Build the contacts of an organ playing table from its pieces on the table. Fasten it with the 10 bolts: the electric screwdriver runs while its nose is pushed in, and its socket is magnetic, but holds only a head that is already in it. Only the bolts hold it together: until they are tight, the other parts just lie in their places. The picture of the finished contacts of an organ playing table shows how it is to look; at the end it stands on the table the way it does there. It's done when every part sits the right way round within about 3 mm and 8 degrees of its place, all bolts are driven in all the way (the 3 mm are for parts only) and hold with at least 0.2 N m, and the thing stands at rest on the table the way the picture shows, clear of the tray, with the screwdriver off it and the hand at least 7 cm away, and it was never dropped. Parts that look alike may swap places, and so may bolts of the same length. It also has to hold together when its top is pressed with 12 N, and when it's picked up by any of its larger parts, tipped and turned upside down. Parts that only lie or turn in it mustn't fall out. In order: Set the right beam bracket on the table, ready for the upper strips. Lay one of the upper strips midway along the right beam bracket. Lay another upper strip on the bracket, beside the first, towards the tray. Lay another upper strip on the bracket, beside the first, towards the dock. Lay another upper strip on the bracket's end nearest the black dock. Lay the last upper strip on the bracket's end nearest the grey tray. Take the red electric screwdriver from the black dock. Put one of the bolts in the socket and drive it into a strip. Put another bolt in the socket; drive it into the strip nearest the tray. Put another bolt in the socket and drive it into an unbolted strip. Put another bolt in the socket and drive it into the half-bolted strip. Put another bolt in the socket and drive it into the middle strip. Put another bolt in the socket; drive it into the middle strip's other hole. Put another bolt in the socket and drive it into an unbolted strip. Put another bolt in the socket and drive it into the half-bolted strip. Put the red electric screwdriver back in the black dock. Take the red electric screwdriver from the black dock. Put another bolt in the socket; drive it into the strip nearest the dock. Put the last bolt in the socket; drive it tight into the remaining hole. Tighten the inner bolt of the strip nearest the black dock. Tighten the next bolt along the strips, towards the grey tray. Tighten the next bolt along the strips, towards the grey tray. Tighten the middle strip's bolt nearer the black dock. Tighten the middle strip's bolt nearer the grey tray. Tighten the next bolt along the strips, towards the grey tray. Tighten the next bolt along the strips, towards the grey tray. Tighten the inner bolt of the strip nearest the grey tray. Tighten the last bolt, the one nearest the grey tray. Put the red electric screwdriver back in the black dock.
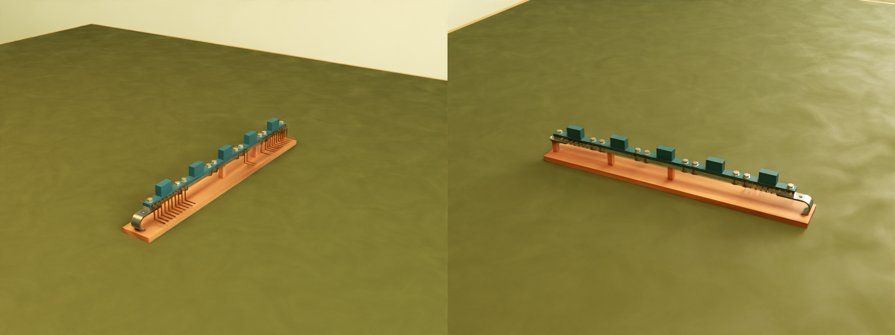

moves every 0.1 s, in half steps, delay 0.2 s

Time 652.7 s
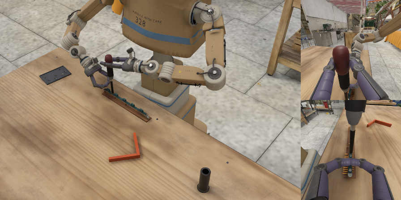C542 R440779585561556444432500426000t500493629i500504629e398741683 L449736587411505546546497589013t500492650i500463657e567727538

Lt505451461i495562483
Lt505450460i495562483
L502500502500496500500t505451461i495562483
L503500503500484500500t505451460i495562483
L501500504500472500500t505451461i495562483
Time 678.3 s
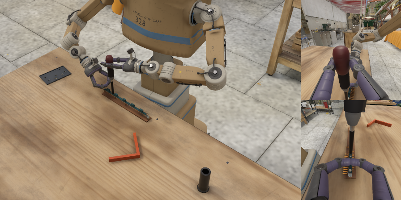C542 R440779585561556444432500426000t500493629i500504629e398740683 L449736587411505546546497589012t500492650i500463657e567727538

Lt506451461i494562483
Lt506451461i494562483
Lt506451461i494562483
Lt506451460i494561483
Lt506451461i494561483
Lt506451460i494561483
Lt506452461i494561483
Lt506451460i494561484
Lt506452461i494561484
Lt506451460i494561484
Lt506452461i494562484
Lt506452461i494562483
Lt506452461i494563483
Lt506451460i494563483
Lt506452461i494562483
Lt506451460i494562483
Lt506451461i494562483
Lt506451461i494562483
Lt506452461i494562483
Lt506451460i494562483
Lt506451461i494562483
Lt506451460i494562483
Lt506452461i494562483
Lt506451460i494562483
Lt506451461i494562483
Lt506452461i494562483
Lt506452461i494563483
L502498502t506451460i494563483
L502504502t506452461i494563483
L502506502t506452461i494563483
L502508502t506452461i494563482
Lt506451460i494563482
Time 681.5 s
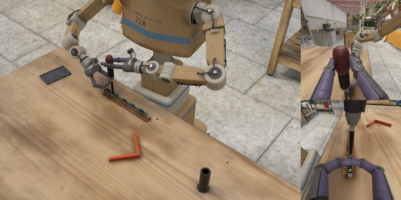C542 R440779585561556444432500426000t500493629i500504629e398740683 L449736587411505546546497589013t500492650i500463657e567727538

L502506500t506452461i494563482
Lt506451460i494562482
Lt506451461i494562483
Lt506451461i494562483
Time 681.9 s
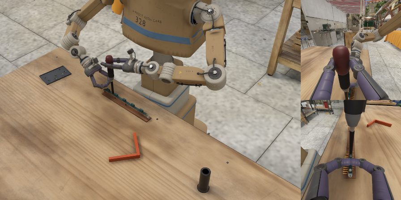C542 R440779585561556444432500426000t500493629i500504629e398740682 L449737587411505546546497589012t500492650i500464657e567727538

Lt506451461i494562483
Lt506451460i494562483
Lt506451461i494563483
Lt506451460i494563483
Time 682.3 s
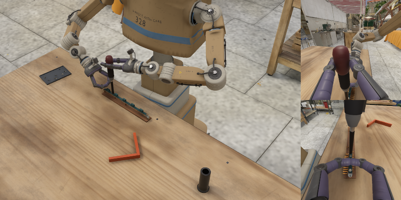C542 R440779585561556444432500426000t500493629i500504629e398740682 L449737587411505546546497589014t500493651i500463657e567727538

Lt506452461i494563483
Lt506451460i494563482
Lt506452461i494563482
Lt506451460i494563482
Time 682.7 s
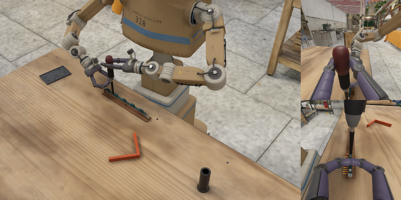C542 R440779585561556444432500426000t500493629i500504629e398740682 L449737587411505546546497589013t500492650i500463657e567727538

Lt506451461i494562482
Lt506451461i494562483
Lt506451461i494562483
Lt506451460i494561483
Lt506451461i494562483
Lt506451460i494562483
Lt506452461i494562483
Lt506451461i494562483
Lt506452461i494562483
Lt506451460i494562483
Lt506451461i494563483
Lt506452461i494563483
Lt506452461i494563483
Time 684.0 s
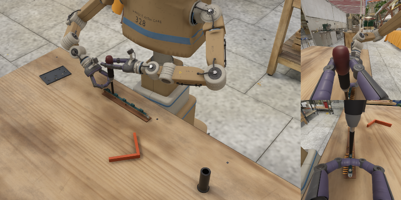C542 R440779585561556444432500426000t500493629i500504629e398740682 L449737587411505546546497589013t500492650i500463657e567727538

Lt506451460i494563482
Lt506452461i494563482
L506502499502500502500t506452460i494563482
L514500491508500507500t506451461i494562482
L526502480513500512500t506452461i494562483
L538504469521500520500t506449456i494562483
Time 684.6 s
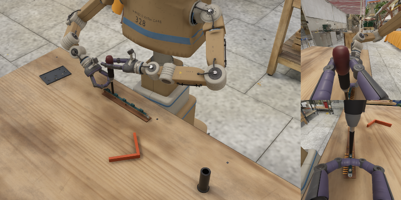C542 R440779585561556444432500426000t500493629i500504629e398740682 L450737586411503546546497589012t500492650i500464657e568727538

L545508462526500525500t506449457i494561483
L549512459527500529500t506449456i494562483
L547516459527500529500t506450459i494563483
L543520462524500526500t506450458i494563483e517538531
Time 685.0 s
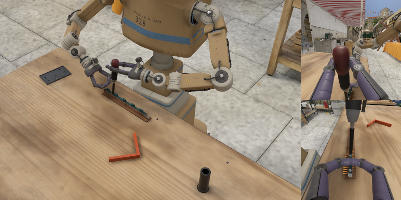C542 R440779585561556444432500426000t500493629i500504629e398740682 L457736579412483545547491588013t500492650i500463657e576733542

L531512475518500517500t506450458i494563483
L513496493508500507500t506449458i494563483
L492476510495500495500t506450459i494563482
L471462527482500483500t506449457i494563482
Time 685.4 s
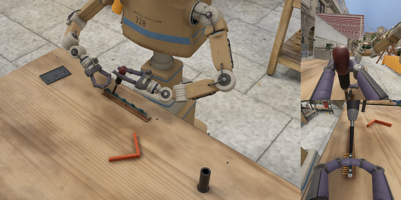C542 R440779585561556444432500426000t500493629i500504629e398740682 L465738572416464542549486586013t500492650i500463657e581740547

L460460541476500474500t506449458i494563482
L455464548473500471500t506449457i494562482e461450461
L453470549473500471500t506450459i494562482
L455478548473500471500t506449457i494562483
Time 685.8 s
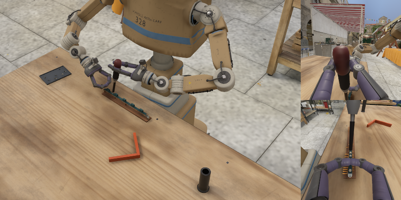C542 R440779585561556444432500426000t500493629i500504629e398740682 L458733579413481545547490588012t500493650i500464657e578734543

L465486538477500476500t506449458i494561483
L484492520t506449458i494561483
Lt506450459i494562483
Lt506449457i494562483
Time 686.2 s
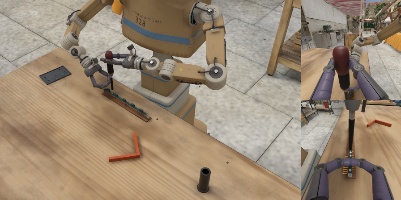C542 R440779585561556444432500426000t500493629i500504629e398741682 L449730587411504546546497589013t500493651i500463657e568725537

Lt506449458i494562483
Lt506449457i494562483
Lt506450459i494562483
Lt506449457i494562483
Lt506449458i494562483
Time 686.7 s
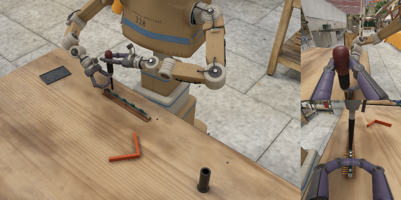C542 R440779585561556444432500426000t500493629i500504629e398741683 L449730587411505546546497589013t500493651i500463657e567725537

Lt506449458i494562483
Lt506450459i494562483
Lt506449457i494561483
Lt506449458i494561483
Lt506449457i494561483
Lt506450459i494561483
Lt506449457i494561484
Lt506449458i494561484
Lt506449458i494561484
Lt506450459i494562484
Lt506449457i494562483
Lt506449458i494563483
Lt506449457i494563483
Lt506450459i494562483
Lt506449457i494562483
Lt506450458i494562483
Lt506450458i494562483
Lt506450459i494562483
Lt506449457i494562483
Lt506450458i494562483
Lt506449458i494562483
Lt506450459i494562483
Lt506449457i494562483
Lt506450459i494562483
Lt506449458i494562483
Lt506450459i494563483
Lt506449457i494563483
Lt506449458i494563483
Lt506449457i494563482
Lt506450459i494563482
Lt506449457i494563482
Lt506449458i494562482
Lt506449458i494562483
Lt506450459i494562483
Lt506449457i494561483
Lt506449458i494562483
Lt506449457i494562483
Lt506450459i494563483
Lt506449457i494563483
Lt506450458i494563483
Lt506449458i494563482
Lt506450459i494563482
Lt506449457i494563482
Lt506449458i494562482
Lt506449457i494562483
Lt506450459i494562483
Lt506449457i494561483
Lt506450458i494562483
Lt506450458i494562483
Lt506450459i494562483
Lt506449457i494562483
Lt506450459i494562483
Lt506449457i494563483
Lt506449458i494563483
Lt506449458i494563483
Lt506450459i494563482
Lt506449457i494563482
Lt506449458i494563482
Lt506449457i494562482
Lt506450459i494562482
Lt506449457i494562483
Lt506449458i494561483
Lt506449458i494561483
Lt506450459i494562483
Lt506449457i494562483
Lt506450459i494562483
Lt506449457i494562483
Lt506450458i494562483
Lt506450458i494562483
Lt506450459i494562483
Lt506449457i494562483
Lt506450459i494562483
Lt506449457i494562483
Lt506449458i494562483
Lt506449458i494562483
Lt506450459i494562483
Lt506449457i494561483
Lt506450459i494561483
Lt506449457i494561483
Lt506450458i494561483
Lt506450458i494561484
Lt506450459i494561484
Lt506449457i494561484
Lt506450459i494562484
Lt506449457i494562483
Lt506450458i494563483
Lt506450458i494563483
Lt506450459i494562483
Lt506449457i494562483
Lt506450459i494562483
Lt506449457i494562483
Lt506450459i494562483
Lt506449457i494562483
Lt506450458i494562483
Lt506450458i494562483
Lt506450459i494562483
Lt506449457i494562483
Lt506450459i494562483
Lt506449457i494562483
Lt506450459i494562483
Lt506449457i494562483
Lt506450458i494562483
Lt506450458i494562483
Lt506450459i494562483
Lt506449457i494563483
Lt506450459i494563483
Lt506449457i494563483
Lt506450459i494563482
Lt506449457i494563482
Lt506450458i494563482
Lt506450458i494562482
Lt506450459i494562482
Lt506449457i494562483
Lt506450459i494561483
Lt506449457i494561483
Lt506450458i494562483
R497492507500500502500t500501500i500498499 L502492502t506450458i494562483
R488486513501500504500t500497500i500504500 L500486502500498500500t506450459i494562483
R469480527502498510500t500492501i500510501 L500476502t506450458i494562483
R447476540506494519500t500492501i500511501 L500470502498496500500t506452461i494562483e494480493
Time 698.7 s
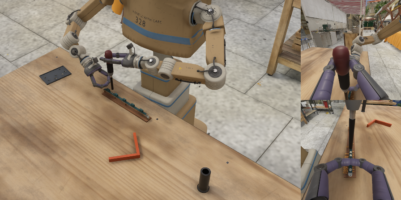C542 R440778586561556444432500426000t500493629i500504630e398740683 L449730587411505546546496589012t500492650i500463657e566724537

R429476550509488533500 L500470502t506451460i494562483
R419482554513482542500 L502476502500498500500t506452461i494562483
R414488555516480548500 L502484502500498500500t506451460i494562483
R416490555518478547500e465424487 Lt506452461i494562483
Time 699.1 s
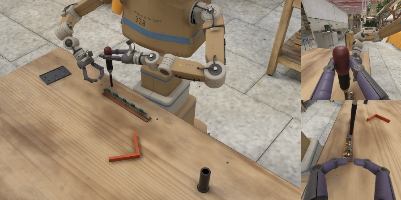C542 R427774594553568450437492423012t500485630i500514630e392732687 L448725587410505544544497590012t500492650i500463657e566722535

R418490554520476547500e466418483 Lt506452461i494562483
R414490555520476547500e471418480 L504496499t506452461i494562483
R415490553522474544500e479428476 Lt506451460i494562483
R419490550523474540500e486434470 Lt506452461i494562483
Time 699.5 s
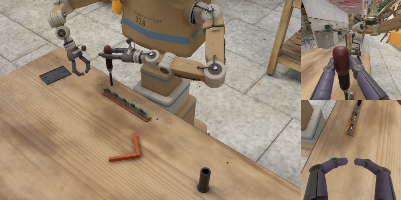C542 R409772605533588466455484412014t500485630i500515631e385717686 L448724588410505543543497590012t500492650i500463657e566721535

R419492550525474540500e489434468 L502496502t506451460i494561483
R421492552527472539500 Lt506451461i494561483
R425496551526474535500 Lt506452461i494561483
R432502545523478530500 Lt506452461i494561483
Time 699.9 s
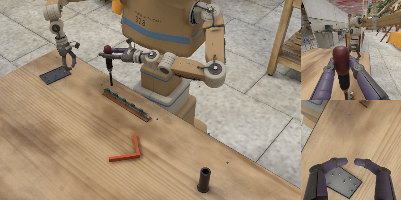C542 R392771615511598485476488404014t500485630i500515631e381702683 L448724587410505543543497590012t500492650i500463657e566721535

R450516533517486521500e499468478 Lt506451460i494561484
R472530520511492512500 Lt506452461i494561484
R483538514e501496487 Lt506451460i494561484
R486544513 Lt506452462i494562484e498502498
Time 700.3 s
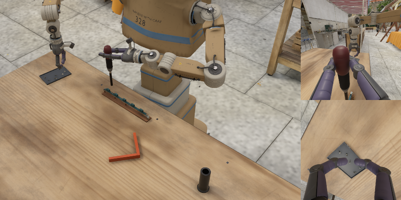C542 R380773623494600499491499400014t500485630i500515631e381693679 L448724587410505543543497590013t500492650i500463657e566721535

R486542509e501500494 Lt506452460i494562483
R490544510 Lt506452462i494562483
R491526504 Lt506452461i494563483
R497524507 Lt506452461i494562483
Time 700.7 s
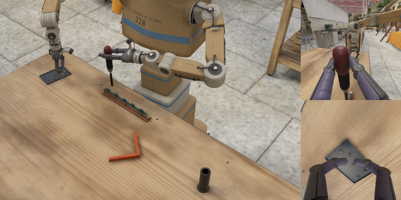C542 R376783625493600501492500400014t500485630i500515631e381694678 L448724587410505543543497590013t500492650i500463657e566721535

R498510502 Lt506451460i494561483
Lt506452462i494561483
Lt506452461i494561483
Lt506452461i494561483
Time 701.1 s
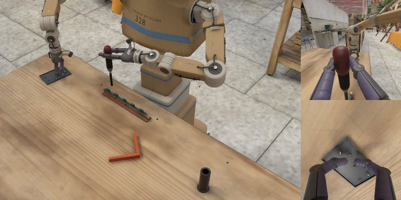C542 R375787626493600501492500400014t500485630i500515631e381695678 L448724587410505543543497590012t500492650i500464657e566720536

Lt506451460i494561484
R502496502 Lt506452462i494561484
Lt506451460i494561484
Lt506452461i494562484
Lt506451460i494562483
Lt506452462i494562483
Lt506452461i494563483
Lt506452461i494562483
Lt506452461i494561483
Lt506452461i494561483
Lt506452461i494561483
Lt506450457i494561483
Lt506450459i494561483
Lt506449457i494561484
Lt506452460i494561484
Lt506452461i494561484
Lt506451460i494562484
Lt506449456i494562483
Lt506450458i494562483
R504500501 Lt506449457i494563483
R504502501 Lt506450459i494562483
R506504501 Lt506450457i494561483
R507504503 Lt506449458i494561483
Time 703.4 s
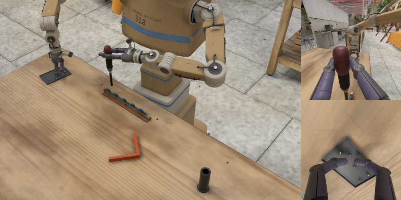C542 R375788626493600500492500400014t500485630i500515631e381695678 L448724587410505543543497590012t500492650i500463657e566720536

R505506503 Lt506450458i494561483
R502506502 Lt506450459i494561483
R502504502 Lt506449457i494561484
R502504502 Lt506450458i494561484
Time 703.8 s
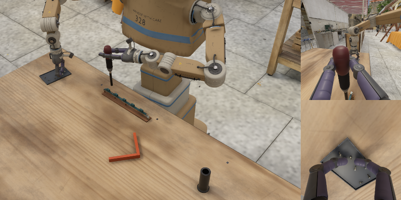C542 R376790627493600501492500400014t500485630i500515631e381696678 L448724587410505543543497590012t500492650i500464657e566720536

R502504502 Lt506449458i494561484
R504504499 Lt506450459i494562484
R504504501 Lt506449457i494562483
R502496502 Lt506450459i494562483
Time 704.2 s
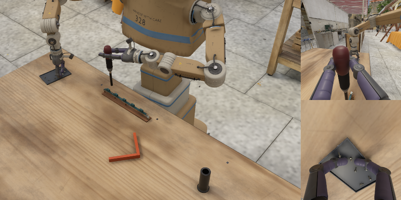C542 R376791627493600500492500400013t500485630i500515630e381697677 L448724587410505543543497590014t500492650i500462657e566720536

Rt500499501 Lt506450458i494563483
Lt506450459i494562483
Lt506449457i494561483
Lt506450458i494561483
Lt506450458i494561483
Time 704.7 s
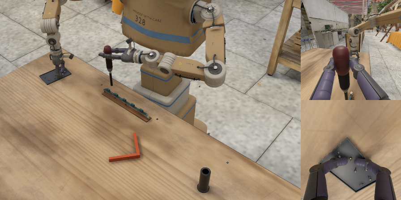C542 R376791627493600500492500400014t500485630i500515630e381697677 L448724587410505543543497590012t500492650i500463657e566720536

Rt500505500i500495500 Lt506450459i494561483
Lt506449457i494561483
Ri500495500 Lt506450459i494561484
Rt500503500i500495500 Lt506449457i494561484
Rt500503500i500495500 Lt506450458i494561484
Rt500503500i500495500 Lt506450458i494562484
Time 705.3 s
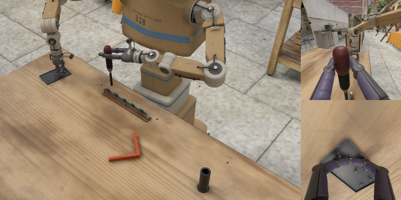C542 R376791627493600500492500400005t500489630i500511630e381697678 L448724587410505543543497590012t500493650i500464657e566720536

Rt500504500i500496500 Lt506450459i494562483
Rt500499500i500499500 Lt506451459i494562483
Rt500501499i500497498 Lt506452461i494563483
Rt500502498i500495497 Lt506451460i494562483
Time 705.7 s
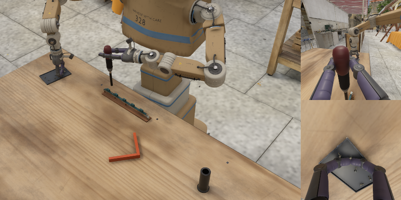C542 R376791627493600500492500400000t500492630i500506631e381697678 L448724587410505543543497590013t500492650i500462657e566720536

Rt500503498 Lt506452461i494561483
Lt506451460i494561483
Lt506452461i494561483
Lt506452460i494561483
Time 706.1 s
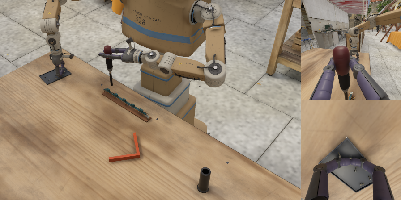C542 R376791627493600500492500400000t500492630i500506630e381697678 L448724587410505543543497590012t500492650i500463657e566720536

Lt506452461i494561484
Lt506452461i494561484
Lt506449457i494561484
Lt506450458i494562484
Lt506451460i494562483
Lt506452461i494562483
Lt506451460i494563483
Lt506452461i494562483
Lt506452460i494561483
Lt506452461i494561483
Lt506452461i494561483
Lt506449457i494561483
Lt506450458i494561483
Lt506451460i494561484
Lt506451461i494561484
Lt506451460i494561484
Lt506452461i494562484
Lt506451460i494562483
Lt506452461i494562483
Lt506451460i494563483
Lt506452461i494562483
Lt506451460i494561483
Lt506451461i494561483
Lt506452461i494561483
R504494499 Lt506452461i494561483
R504490499 Lt506451460i494561484
R506484499498502498500 Lt506452461i494561484
R513474495491506494500 Lt506449457i494561484
